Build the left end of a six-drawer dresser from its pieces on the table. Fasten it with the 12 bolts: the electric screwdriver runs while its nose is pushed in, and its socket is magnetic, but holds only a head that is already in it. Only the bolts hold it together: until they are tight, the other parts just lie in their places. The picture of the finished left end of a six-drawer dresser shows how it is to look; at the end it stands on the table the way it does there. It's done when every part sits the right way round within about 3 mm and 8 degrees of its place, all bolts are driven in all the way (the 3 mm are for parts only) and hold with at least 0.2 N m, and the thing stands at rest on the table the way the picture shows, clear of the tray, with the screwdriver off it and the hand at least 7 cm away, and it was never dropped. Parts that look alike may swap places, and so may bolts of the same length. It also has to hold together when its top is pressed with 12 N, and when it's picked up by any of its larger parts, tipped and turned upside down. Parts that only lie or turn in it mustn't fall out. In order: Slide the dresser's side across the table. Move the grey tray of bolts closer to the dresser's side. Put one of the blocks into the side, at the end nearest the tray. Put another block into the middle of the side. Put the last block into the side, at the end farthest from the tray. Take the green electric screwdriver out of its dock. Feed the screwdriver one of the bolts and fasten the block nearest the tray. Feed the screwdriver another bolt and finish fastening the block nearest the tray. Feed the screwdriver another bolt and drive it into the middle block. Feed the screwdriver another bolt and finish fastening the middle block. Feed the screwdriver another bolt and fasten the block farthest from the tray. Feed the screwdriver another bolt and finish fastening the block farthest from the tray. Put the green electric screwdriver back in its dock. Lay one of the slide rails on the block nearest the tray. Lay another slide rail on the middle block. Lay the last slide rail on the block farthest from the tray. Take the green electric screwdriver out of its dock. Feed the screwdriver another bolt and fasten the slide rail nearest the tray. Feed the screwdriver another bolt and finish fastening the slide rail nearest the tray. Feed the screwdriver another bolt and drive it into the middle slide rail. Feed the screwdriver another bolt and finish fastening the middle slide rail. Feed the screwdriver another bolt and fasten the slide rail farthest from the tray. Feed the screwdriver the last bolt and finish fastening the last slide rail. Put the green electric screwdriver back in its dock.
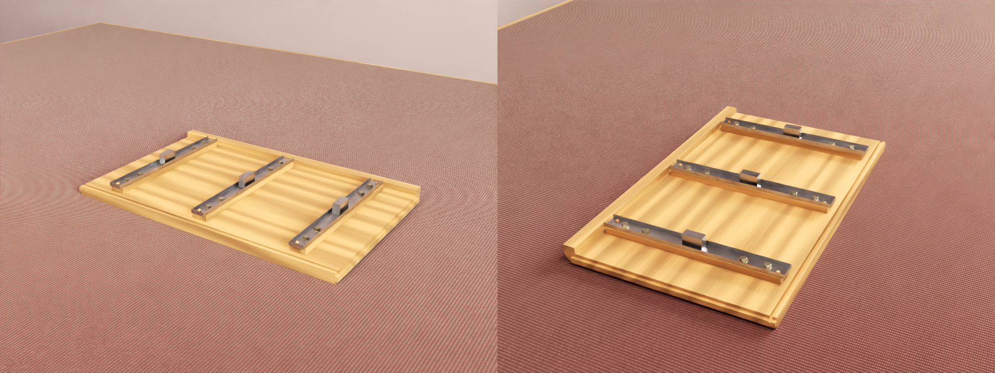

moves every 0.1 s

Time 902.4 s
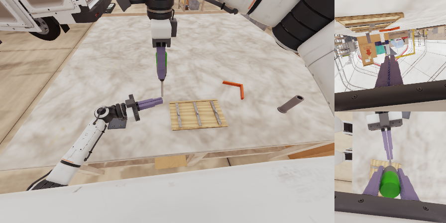C555 R495573340497600500491500600037e562520307 L494610338592507538462499593002e412605242

L503490499
L501491500
L500493500
L500494500
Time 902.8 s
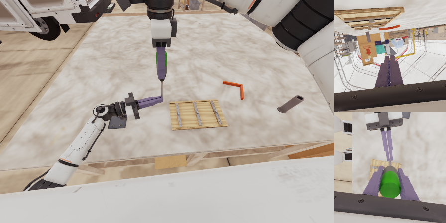C555 R495573340497600500491500600037e562520307 L495607338592508538462499593002e411605243

L501493500
L501492500
L500492500
L500492499
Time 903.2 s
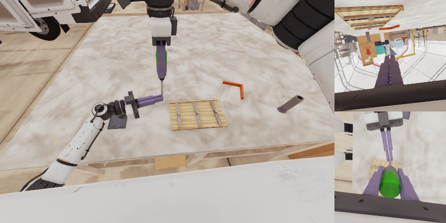C555 R495572340496600500491500600037e562520307 L495605338592508538462499593002e410604243

L500493499
L500494500
L500496500
L500497500501500499509
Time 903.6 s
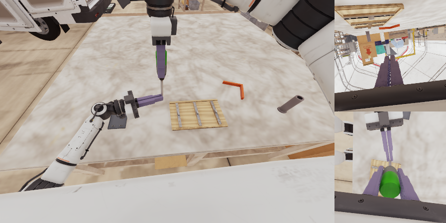C555 R495572339496600500490500600037e562519307 L495605338592508537463499593003e409604243

L501496500501500499500
hold
hold
L501498499
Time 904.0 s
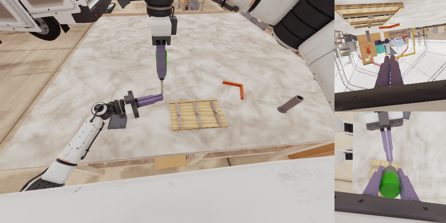C555 R495571340497600500490500600037e562519307 L495604338592507537463498593003e410604243

hold
R500499500 L499499500
L500499500
hold
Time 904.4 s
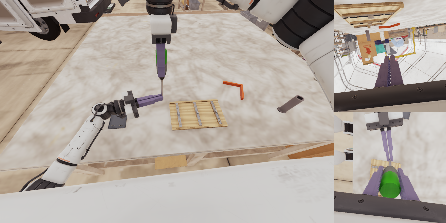C555 R495571340497600500491500600037e562519307 L495604338592507537463498593003e410604243

hold
hold
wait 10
L500500500
L500503500
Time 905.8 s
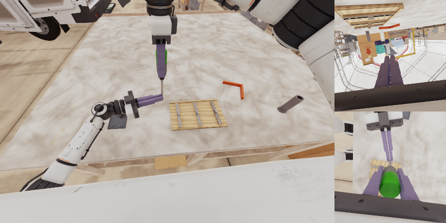C555 R495571340496600500491500600037e562519307 L495605338592507537463498593002e410604243

L500504500
L499504500
L499503500499500501514
L499502500499500501507
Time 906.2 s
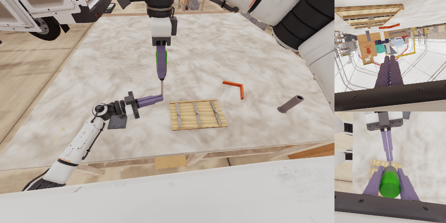C555 R495572340496600500491500600037e562520307 L495606338593507537463499593003e410604243

hold
L500502499
hold
L500500500500500500497
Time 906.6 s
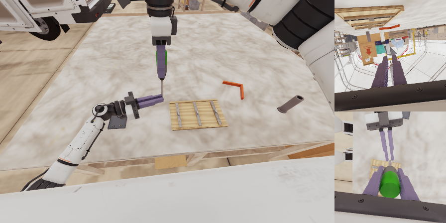C555 R495571340497600500491500600037e562519307 L495606338592508537463499593009e410604243

hold
hold
L500501500
L500503500
L500507499500500500497
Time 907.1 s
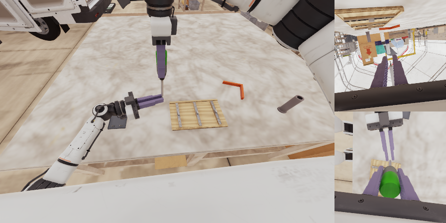C555 R495571340497600500491500600037e562519307 L495607339593508537463499593014e410605243

L500510499
L500511499
L500509500500500500496
L500505500
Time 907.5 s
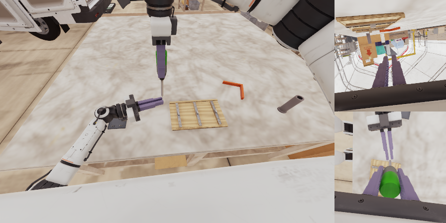C555 R495571340497600500491500600037e562519307 L495611338593508537463499593009e412605242

L500502500
hold
hold
hold
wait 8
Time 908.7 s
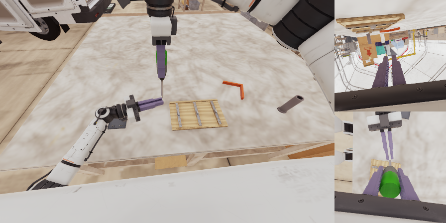C555 R495571340497600500491500600037e562519307 L495612338593508537463499593009e412605242

hold
hold
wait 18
R503501501 L498500499
R507503502 L496499497499500500500
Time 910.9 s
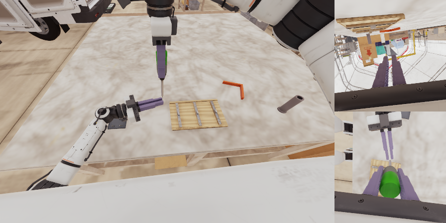C555 R496572340497600500491499600037e562520307 L494612338593508537463499593009e412605242

R514506504 L494498493495501500500
R520509506 L494497490488502501505
R525512507 L495497486480503502500
R528513509 L496498482472504503500
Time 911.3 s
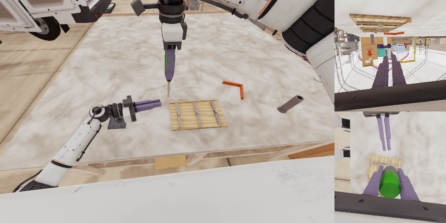C555 R504576342496600500491499600037e570522307 L492611334593516533465515592009e405602242

R529513510 L496501480465503505500
R530513510 L496504480461500507500
R531514510 L494508481461497509500
R530515510 L490512484462494511500
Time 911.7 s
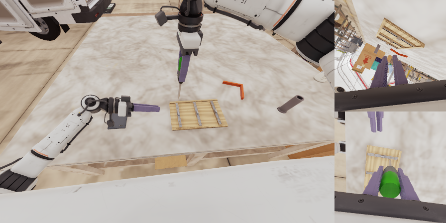C555 R517583347496600500491499600037e580526306 L490612326590539517461559571014e394592249

R529514510 L485515487463490512500e489483512
R528514509 L481515488465486514500
R528513509 L477515491467483515500
R529513510 L473515494468480516500
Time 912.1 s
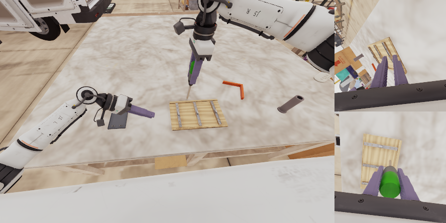C555 R530590351496600500491499600037e589530304 L482619321577563506437574523014e389584254

R529514510 L471515495470476518500
R526513509 L469513496472473519500
R520510506 L467512496475471518500
R513508504 L466511497477469518500
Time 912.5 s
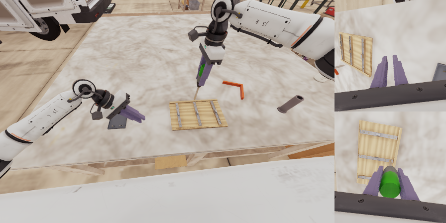C555 R541596355496600500491500600037e595533301 L468625320555583501422552464014e386577257

R507506502 L466510498480468518500
R502504501 L466508500484467518500
R500502500 L466506501487466517500
R499501499 L466505501489465516500
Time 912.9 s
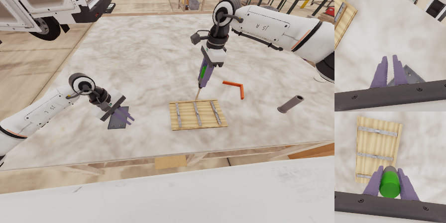C555 R543598356497600500491499600037e596535301 L452629320531595500444518419014e385573260

L466506501491464516500
L467505502493464516500
L471504501495468514500
L476504500497474511500
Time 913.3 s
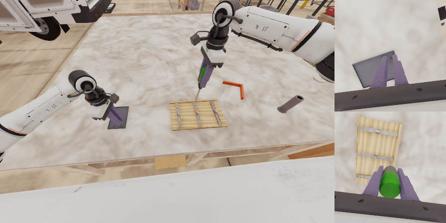C555 R543599355497600500491499600037e596535301 L437632321508600499491500400014e385572261

L483502500499482508500
L490501500500489505500
L496501500
hold
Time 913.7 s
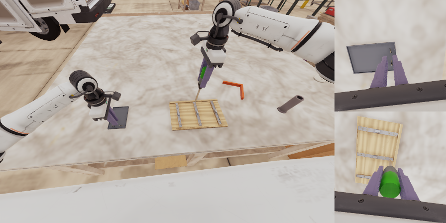C555 R543599355497600500491500600037e596535301 L432633321500600499511499401014e385572262

hold
hold
hold
hold
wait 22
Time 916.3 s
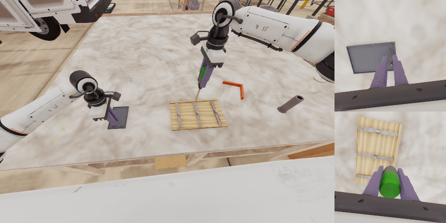C555 R543599355497600500491500600037e596535301 L432633321500600499510499401014e385572262

hold
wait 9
R500500500
R500503499
R500506498
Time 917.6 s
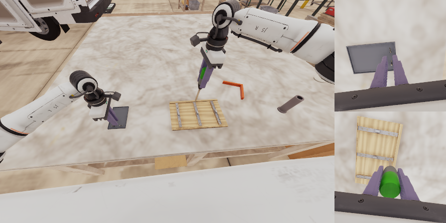C555 R543600355497600500491499600037e596535301 L432633321500600499510499401014e385572262

R499508497
R499509498
R500507499
R500504500
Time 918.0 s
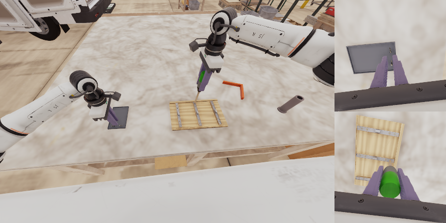C555 R543604354497600500491500600037e596537301 L432633321500600499510499401014e385572261

R500502500
R499501500
R499501500
R500502500
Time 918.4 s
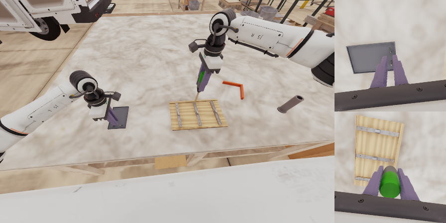C555 R543604355497600500491499600037e596537301 L432633321500600499510499401014e385572262

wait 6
R500501500
R500500500
R501500500
hold
hold
R501500500
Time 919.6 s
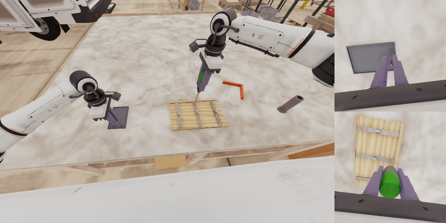C555 R543604355496600500491499600037e596537301 L432633321500600499510499401014e385572262

hold
R500501500
hold
R499499500
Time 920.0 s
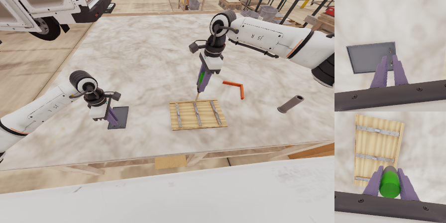C555 R543605355497600500491500600037e596537301 L432633321500600499510499401014e385572261

hold
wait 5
R500501499
R500504498
R500506498
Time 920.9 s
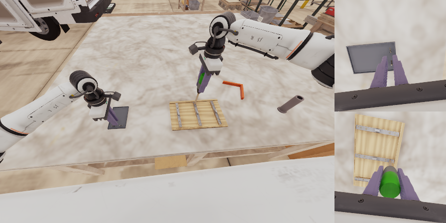C555 R543606354497600501491499600037e596538300 L432633321500600499510499401014e385572262

R500505499
R500506499
L500500500
hold
